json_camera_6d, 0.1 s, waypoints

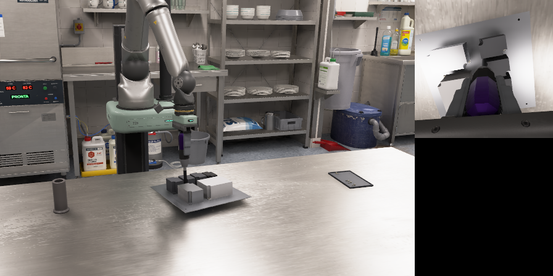R -75 42 1401, 0 99 17, -40 -15 90, 31. Base. Camera 595, 2 -96 -29
{"arm": {"position": [-0.075, 0.042, 1.401], "rotation": [-0.915, 0.070, -0.397, -0.404, -0.151, 0.902], "gripper": 0.031}, "base": [0.000, 0.000, 0.000]}

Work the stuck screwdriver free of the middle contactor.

{"arm": {"position": [-0.074, 0.041, 1.403], "rotation": [-0.915, 0.059, -0.399, -0.403, -0.097, 0.910], "gripper": 0.000}, "base": [0.000, 0.000, 0.000]}
